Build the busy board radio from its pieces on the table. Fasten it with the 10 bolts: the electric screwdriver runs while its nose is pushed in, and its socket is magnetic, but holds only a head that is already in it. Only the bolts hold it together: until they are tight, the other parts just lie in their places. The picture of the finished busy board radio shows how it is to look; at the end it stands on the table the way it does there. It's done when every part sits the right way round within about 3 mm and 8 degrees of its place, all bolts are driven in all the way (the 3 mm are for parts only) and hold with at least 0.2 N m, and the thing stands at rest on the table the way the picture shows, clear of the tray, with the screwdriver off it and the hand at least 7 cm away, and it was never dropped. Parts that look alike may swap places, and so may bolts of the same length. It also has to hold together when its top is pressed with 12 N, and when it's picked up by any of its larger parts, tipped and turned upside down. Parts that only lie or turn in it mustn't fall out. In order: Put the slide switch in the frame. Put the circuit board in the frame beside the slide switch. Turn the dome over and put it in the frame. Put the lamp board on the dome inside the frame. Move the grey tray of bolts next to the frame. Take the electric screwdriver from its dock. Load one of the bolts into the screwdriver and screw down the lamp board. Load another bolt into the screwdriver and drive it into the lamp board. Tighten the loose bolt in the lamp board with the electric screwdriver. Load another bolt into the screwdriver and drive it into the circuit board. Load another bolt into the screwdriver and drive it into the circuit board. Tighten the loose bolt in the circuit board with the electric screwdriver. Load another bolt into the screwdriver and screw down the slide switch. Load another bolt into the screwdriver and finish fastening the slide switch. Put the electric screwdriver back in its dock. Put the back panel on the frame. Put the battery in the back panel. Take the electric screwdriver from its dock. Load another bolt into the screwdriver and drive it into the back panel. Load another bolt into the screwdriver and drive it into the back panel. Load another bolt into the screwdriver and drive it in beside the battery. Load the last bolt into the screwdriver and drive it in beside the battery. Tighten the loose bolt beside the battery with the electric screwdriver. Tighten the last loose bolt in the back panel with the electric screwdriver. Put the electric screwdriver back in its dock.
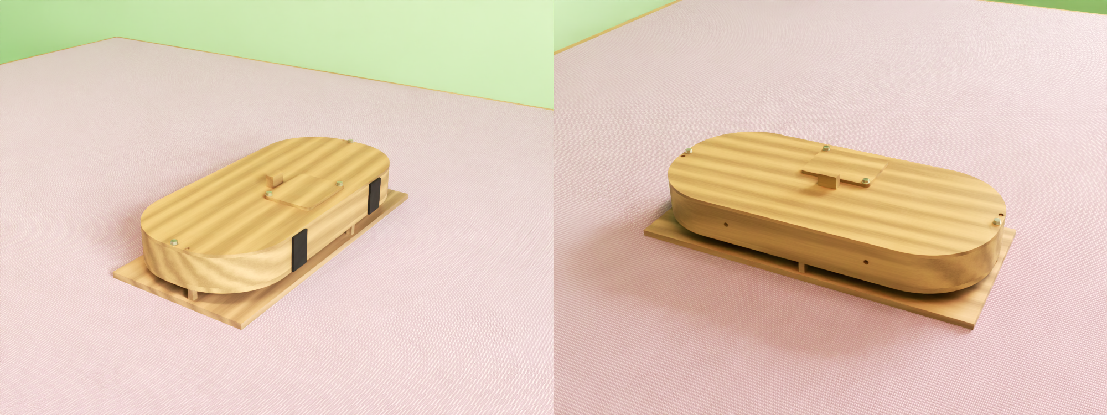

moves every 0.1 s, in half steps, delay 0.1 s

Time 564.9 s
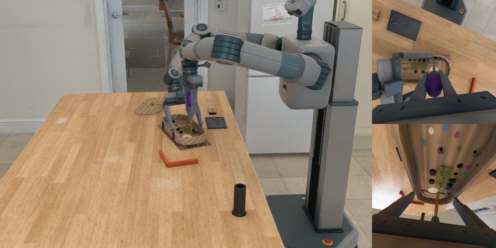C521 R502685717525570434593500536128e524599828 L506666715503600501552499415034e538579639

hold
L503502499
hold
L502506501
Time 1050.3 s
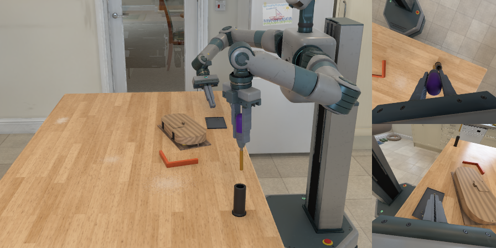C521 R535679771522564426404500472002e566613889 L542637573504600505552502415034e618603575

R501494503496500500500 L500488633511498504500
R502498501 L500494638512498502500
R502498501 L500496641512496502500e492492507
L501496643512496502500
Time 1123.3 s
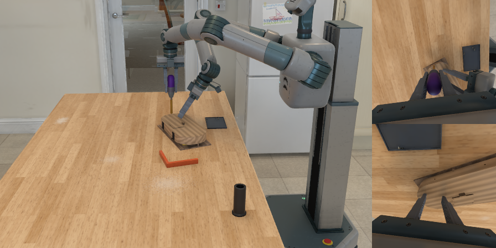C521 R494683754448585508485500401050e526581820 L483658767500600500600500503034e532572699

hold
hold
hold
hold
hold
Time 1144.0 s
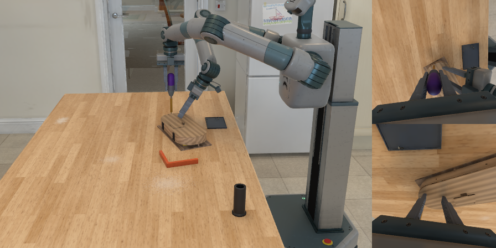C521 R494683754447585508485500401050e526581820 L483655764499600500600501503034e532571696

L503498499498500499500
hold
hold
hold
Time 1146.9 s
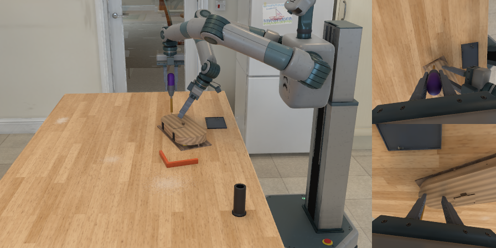C521 R494683754448585508485500401050e526581820 L483655764500600498600500503034e532571697

hold
hold
hold
hold
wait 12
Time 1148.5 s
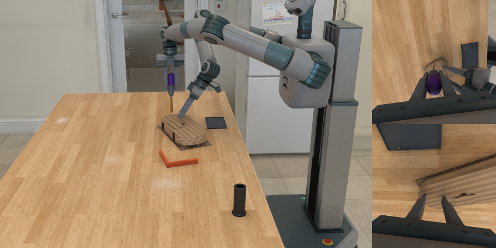C521 R494683754448585508485500401050e526581820 L483655764500600498600500503034e532571697

hold
hold
hold
hold
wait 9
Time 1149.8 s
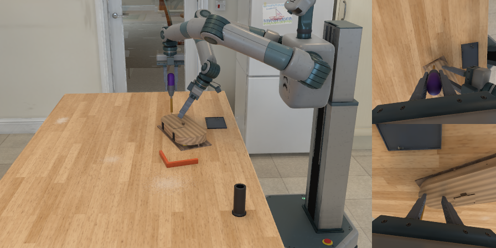C521 R494683754448585508485500401050e526581820 L483655764500600498600500503034e532571697

hold
hold
hold
hold
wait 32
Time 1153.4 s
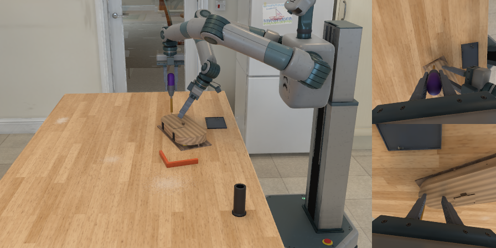C521 R494683754448585508485500401050e526581820 L483655764500600498600500503034e532571697

hold
hold
hold
hold
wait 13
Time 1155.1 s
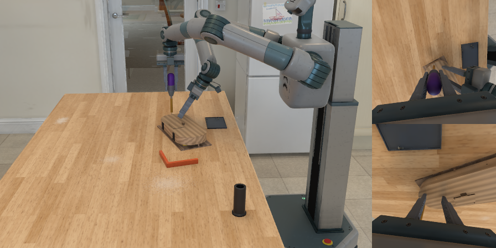C521 R494683754448585508485500401050e526581820 L483655764500600498600500503034e532571697

hold
hold
hold
hold
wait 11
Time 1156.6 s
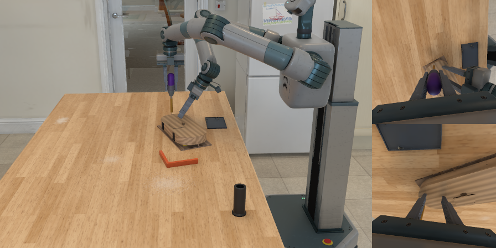C521 R494683754448585508485500401050e526581820 L483655764500600498600500503034e532571697

hold
hold
hold
hold
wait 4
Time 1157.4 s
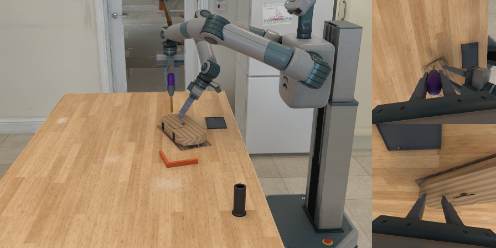C521 R494683754448585508485500401050e526581820 L483655764500600498600500503034e532571697

hold
hold
hold
hold
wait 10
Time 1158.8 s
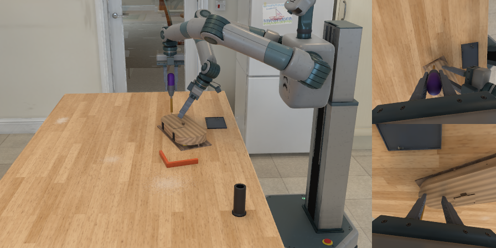C521 R494683754448585508485500401050e526581820 L483655764500600498600500503034e532571697

hold
hold
hold
hold
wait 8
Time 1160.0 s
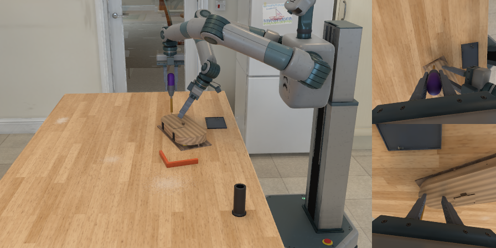C521 R494683754448585508485500401050e526581820 L483655764500600498600500503034e532571697

hold
hold
hold
hold
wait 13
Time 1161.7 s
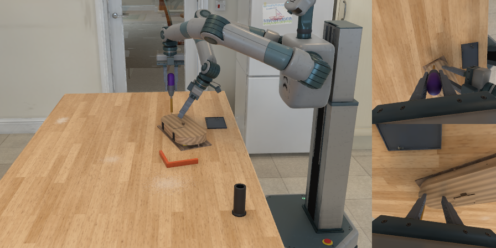C521 R494683754448585508485500401050e526581820 L483655764500600498600500503034e532571697

hold
hold
hold
hold
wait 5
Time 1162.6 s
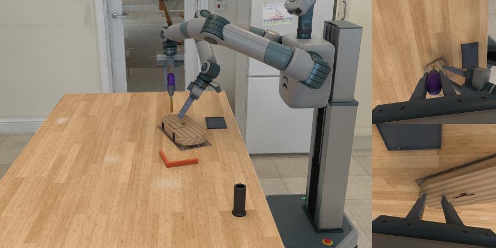C521 R494683754448585508485500401050e526581820 L483655764500600498600500503034e532571697

hold
hold
hold
hold
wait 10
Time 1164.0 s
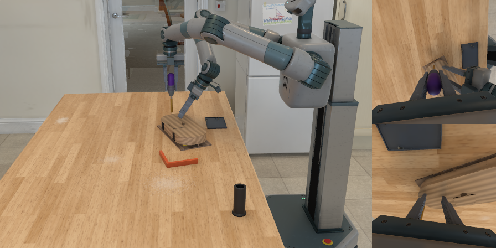C521 R494683754448585508485500401050e526581820 L483655764500600498600500503034e532571697

hold
hold
hold
hold
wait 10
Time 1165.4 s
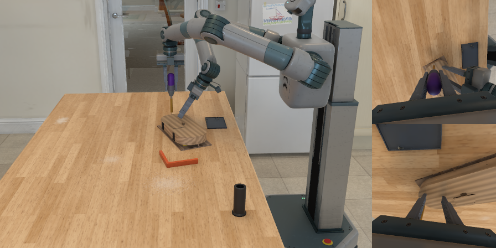C521 R494683754448585508485500401050e526581820 L483655764500600498600500503034e532571697

hold
hold
hold
hold
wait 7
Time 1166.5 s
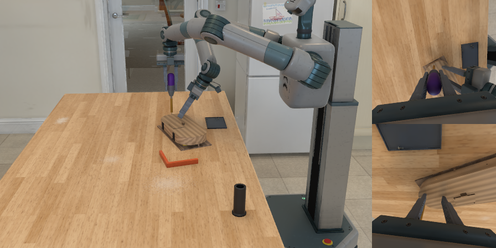C521 R494683754448585508485500401050e526581820 L483655764500600498600500503034e532571697

hold
hold
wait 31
R503498499500500500522
hold
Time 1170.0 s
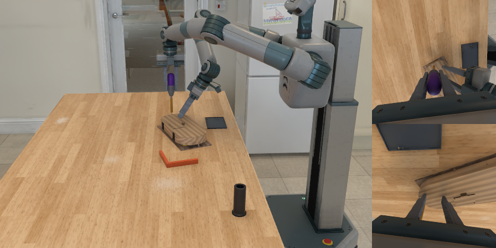C521 R494683754448585508485500401050e526581820 L483655764500600498600500503034e532571697

hold
hold
hold
hold
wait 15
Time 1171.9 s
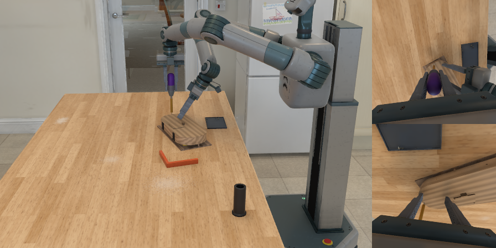C521 R494683754448585508485500401072e526581820 L483655764500600498600500503034e532571697

hold
hold
hold
hold
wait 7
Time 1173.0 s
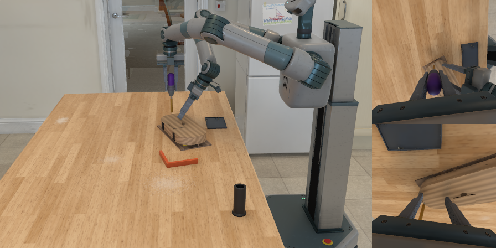C521 R494683754448585508485500401072e526581820 L483655764500600498600500503034e532571697

hold
hold
hold
hold
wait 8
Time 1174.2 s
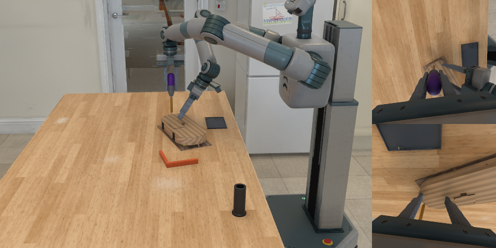C521 R494683754448585508485500401072e526581820 L483655764500600498600500503034e532571697

hold
hold
hold
hold
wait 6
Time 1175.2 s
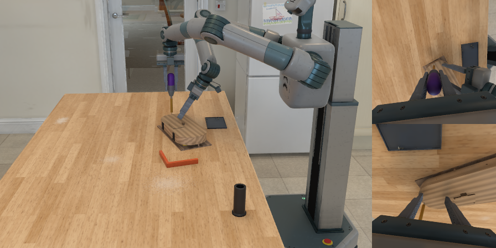C521 R494683754448585508485500401072e526581820 L483655764500600498600500503034e532571697

hold
hold
hold
hold
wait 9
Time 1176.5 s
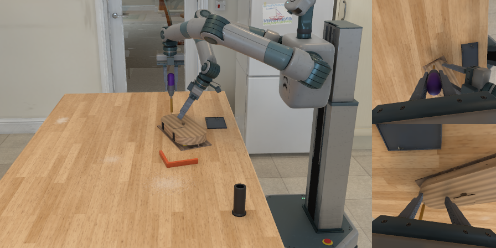C521 R494683754448585508485500401072e526581820 L483655764500600498600500503034e532571697

hold
hold
hold
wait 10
R502498497500500500478
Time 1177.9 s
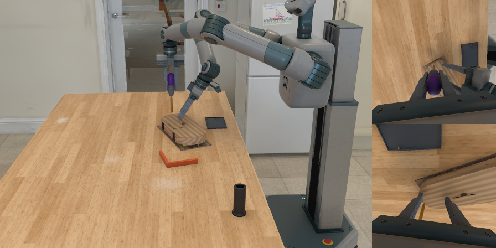C521 R494683754448585508485500401072e526581820 L483655764500600498600500503034e532571697

R499500490
R499500486
R501502487
hold
